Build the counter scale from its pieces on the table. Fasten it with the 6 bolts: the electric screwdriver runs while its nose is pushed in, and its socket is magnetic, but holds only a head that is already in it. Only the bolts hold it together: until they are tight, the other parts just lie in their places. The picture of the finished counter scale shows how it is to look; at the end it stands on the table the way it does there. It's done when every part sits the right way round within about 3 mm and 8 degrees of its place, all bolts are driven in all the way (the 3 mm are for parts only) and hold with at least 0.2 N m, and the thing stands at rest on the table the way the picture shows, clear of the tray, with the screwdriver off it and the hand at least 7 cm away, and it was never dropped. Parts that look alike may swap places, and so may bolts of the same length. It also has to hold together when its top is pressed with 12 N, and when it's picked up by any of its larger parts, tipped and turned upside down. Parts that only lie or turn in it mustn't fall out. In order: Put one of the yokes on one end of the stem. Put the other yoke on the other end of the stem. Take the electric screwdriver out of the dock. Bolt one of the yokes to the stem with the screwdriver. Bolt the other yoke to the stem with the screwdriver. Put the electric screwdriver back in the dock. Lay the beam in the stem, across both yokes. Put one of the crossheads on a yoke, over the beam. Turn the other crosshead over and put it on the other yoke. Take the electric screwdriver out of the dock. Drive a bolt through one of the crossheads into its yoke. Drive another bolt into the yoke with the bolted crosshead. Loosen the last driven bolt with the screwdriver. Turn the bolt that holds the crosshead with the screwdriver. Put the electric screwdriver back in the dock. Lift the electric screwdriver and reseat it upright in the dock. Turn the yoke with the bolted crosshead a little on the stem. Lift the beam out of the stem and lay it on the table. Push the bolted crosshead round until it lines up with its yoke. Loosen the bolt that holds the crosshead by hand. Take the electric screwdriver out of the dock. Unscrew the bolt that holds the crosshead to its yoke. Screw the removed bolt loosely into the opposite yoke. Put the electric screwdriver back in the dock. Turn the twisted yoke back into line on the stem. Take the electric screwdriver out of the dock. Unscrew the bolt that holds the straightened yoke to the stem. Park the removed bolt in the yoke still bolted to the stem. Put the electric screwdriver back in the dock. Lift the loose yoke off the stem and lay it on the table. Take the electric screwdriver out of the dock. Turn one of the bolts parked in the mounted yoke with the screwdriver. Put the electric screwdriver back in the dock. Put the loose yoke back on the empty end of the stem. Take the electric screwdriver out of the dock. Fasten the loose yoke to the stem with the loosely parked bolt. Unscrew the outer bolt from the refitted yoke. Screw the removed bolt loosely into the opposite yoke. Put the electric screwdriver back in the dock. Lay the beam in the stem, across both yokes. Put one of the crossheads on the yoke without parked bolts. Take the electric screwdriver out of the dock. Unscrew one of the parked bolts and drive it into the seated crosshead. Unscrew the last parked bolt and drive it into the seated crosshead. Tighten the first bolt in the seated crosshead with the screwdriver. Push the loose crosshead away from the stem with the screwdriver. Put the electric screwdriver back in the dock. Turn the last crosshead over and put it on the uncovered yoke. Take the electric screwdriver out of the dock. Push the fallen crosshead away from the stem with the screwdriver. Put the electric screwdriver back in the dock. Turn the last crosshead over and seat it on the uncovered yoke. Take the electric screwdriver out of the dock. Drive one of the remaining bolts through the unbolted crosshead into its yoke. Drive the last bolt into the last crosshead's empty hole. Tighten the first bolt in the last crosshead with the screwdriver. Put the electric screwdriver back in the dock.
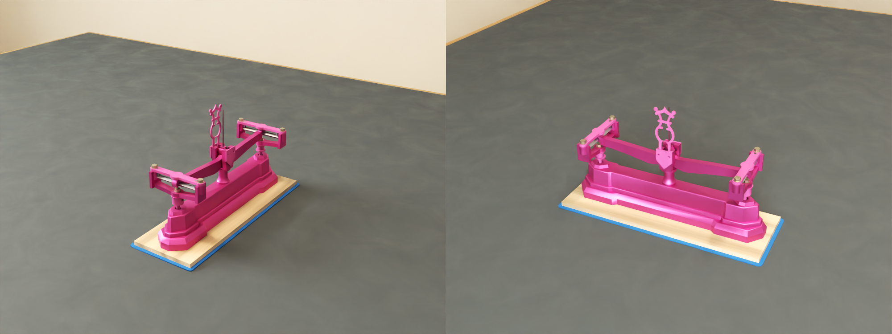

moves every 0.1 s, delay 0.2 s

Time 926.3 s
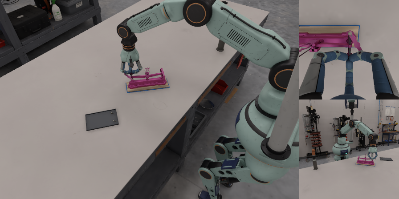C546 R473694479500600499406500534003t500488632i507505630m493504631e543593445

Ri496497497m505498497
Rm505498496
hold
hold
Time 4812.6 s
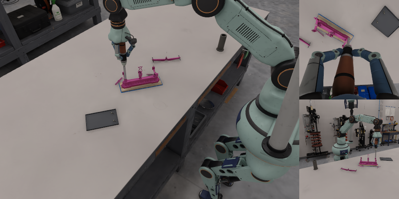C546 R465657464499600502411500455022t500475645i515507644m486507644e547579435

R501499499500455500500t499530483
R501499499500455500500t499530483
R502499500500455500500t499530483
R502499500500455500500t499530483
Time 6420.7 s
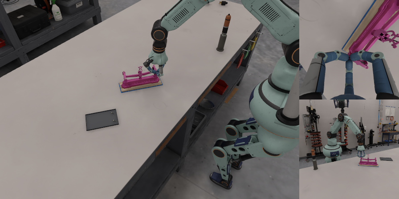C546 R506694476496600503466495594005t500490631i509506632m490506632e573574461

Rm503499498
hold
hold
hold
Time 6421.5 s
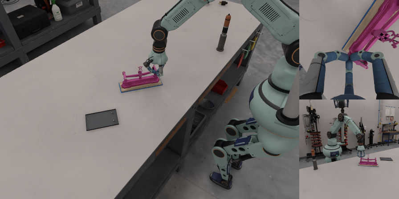C546 R506694476496600503466495594005t500490631i509506632m490505632e573574461

hold
hold
hold
hold
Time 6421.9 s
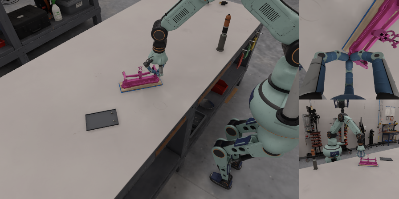C546 R506694476496600503466495594005t500490631i509506632m490505632e573574461

hold
hold
hold
hold
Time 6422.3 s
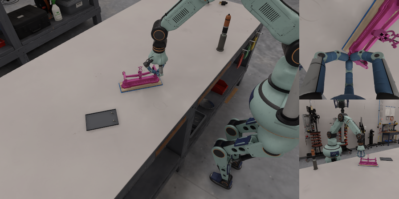C546 R506694476496600503466495594005t500490631i509506632m490505632e573574461

hold
hold
hold
hold
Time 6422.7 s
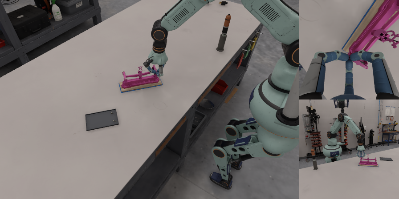C546 R506694476496600503466495594005t500490631i509506632m490505632e573574461

hold
hold
hold
hold
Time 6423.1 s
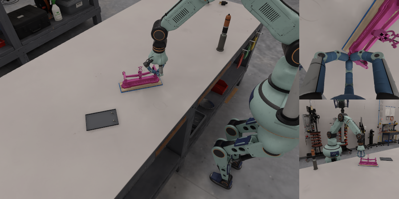C546 R506694476496600503466495594005t500490631i509506632m490505632e573574461

hold
hold
hold
hold
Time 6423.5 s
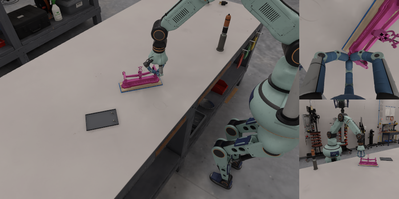C546 R506694476496600503466495594005t500490631i509506632m490505632e573574461

hold
hold
hold
hold
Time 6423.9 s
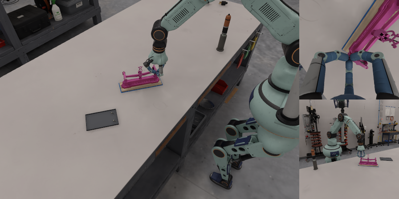C546 R506694476496600503466495594005t500490631i509506632m490505632e573574461

hold
hold
hold
hold
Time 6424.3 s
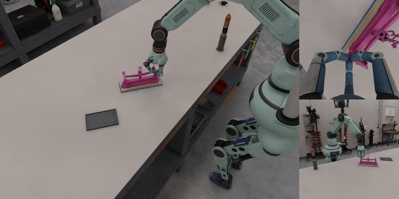C546 R506694476496600503466495594005t500490631i509506632m490505632e573574461

hold
hold
hold
hold
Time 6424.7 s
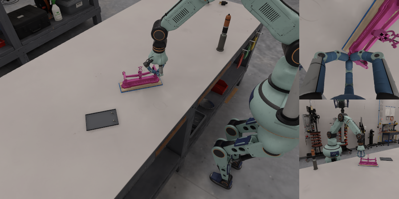C546 R506694476496600503466495594005t500490631i509506632m490505632e573574461

hold
hold
hold
hold
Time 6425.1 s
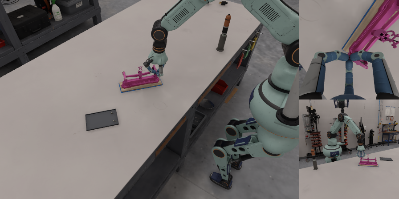C546 R506694476496600503466495594005t500490631i509506632m490505632e573574461

hold
hold
hold
hold
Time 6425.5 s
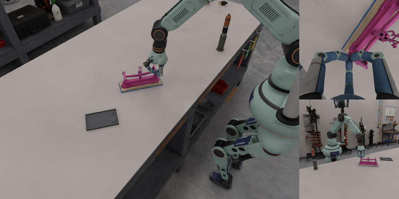C546 R506694476496600503466495594005t500490631i509506632m490505632e573574461

hold
Rt500501499
hold
hold
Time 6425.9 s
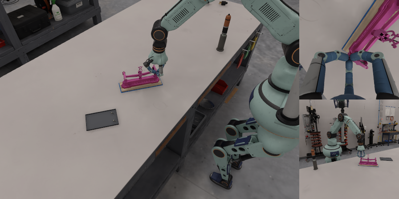C546 R506694476496600503466495594005t500490631i509506632m490505632e573574461

hold
hold
hold
hold
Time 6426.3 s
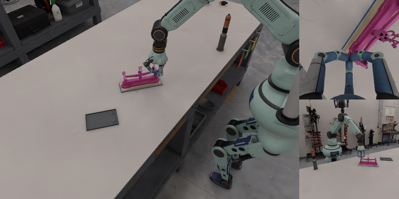C546 R506694476496600503466495594005t500490631i509506632m490506632e573574461

hold
hold
hold
hold
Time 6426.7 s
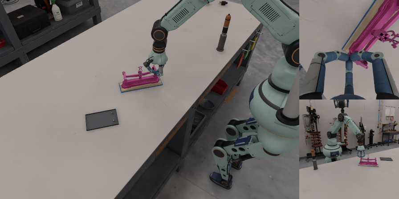C546 R506694476496600503466495594005t500490631i509506632m490506632e573574461

hold
Rm503500498
hold
hold
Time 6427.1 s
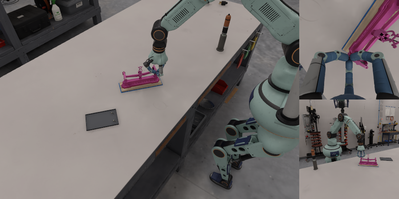C546 R506694476496600503466495594005t500490631i509506632m490506632e573574461

hold
hold
hold
hold
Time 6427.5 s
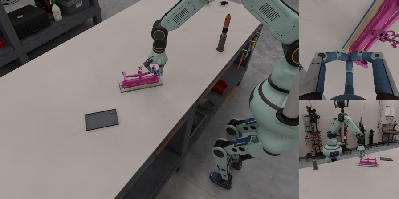C546 R506694476496600503466495594005t500490631i509506632m490506632e573574461

hold
hold
hold
hold
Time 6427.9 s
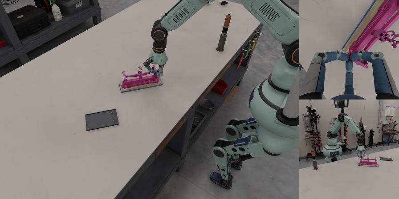C546 R506694476496600503466495594005t500490631i509506632m490506632e573574461

hold
hold
hold
hold
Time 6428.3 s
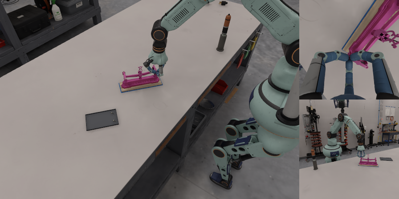C546 R506694476496600503466495594005t500490631i509506632m490506631e573574461

hold
hold
hold
hold
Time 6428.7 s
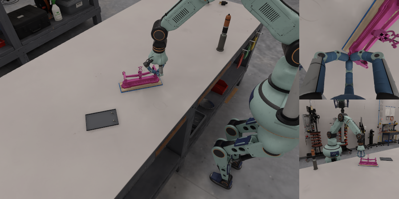C546 R506694476496600503466495594005t500490631i509506632m490506631e573574461

hold
hold
hold
hold
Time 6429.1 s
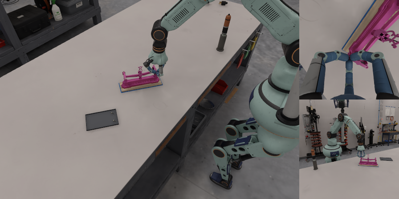C546 R506694476496600503466495594005t500490631i509506632m490506631e573574461

hold
hold
hold
hold
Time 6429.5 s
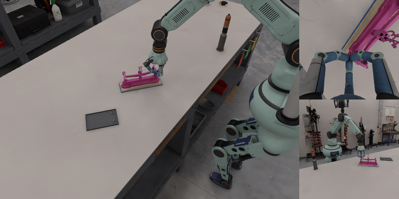C546 R506694476496600503466495594005t500490631i509506632m490506631e573574461

hold
hold
hold
hold
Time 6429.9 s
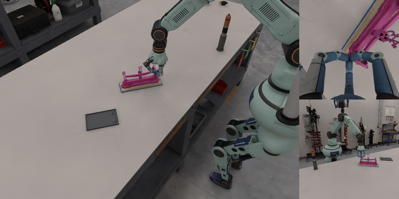C546 R506694476496600503466495594005t500490631i509506632m490506631e573574461

hold
hold
hold
hold
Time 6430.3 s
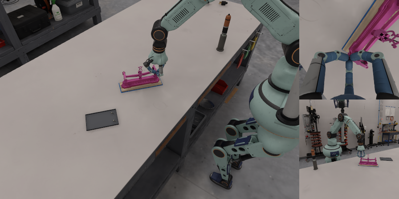C546 R506694476496600503466495594005t500490631i509506632m490506631e573574461

hold
hold
hold
hold
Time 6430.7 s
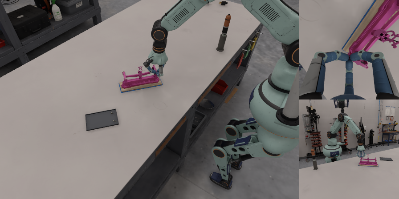C546 R506694476496600503466495594005t500490631i509506632m490506631e573574461

hold
hold
Rm504499498
hold
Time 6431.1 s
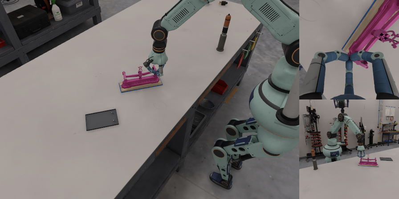C546 R506694476496600503466495594005t500490631i509506632m490506631e573574461

hold
hold
hold
hold
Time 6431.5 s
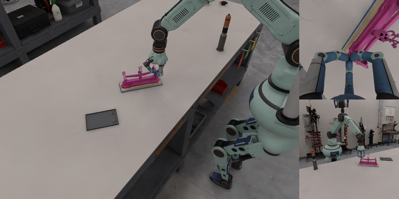C546 R506694476496600503466495594005t500490631i509506632m490506632e573574461

Rt499500500
hold
hold
hold
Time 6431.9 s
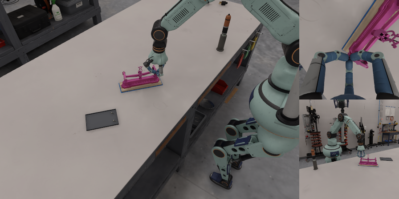C546 R506694476496600503466495594005t500490631i509506632m491506632e573574461

hold
hold
hold
hold
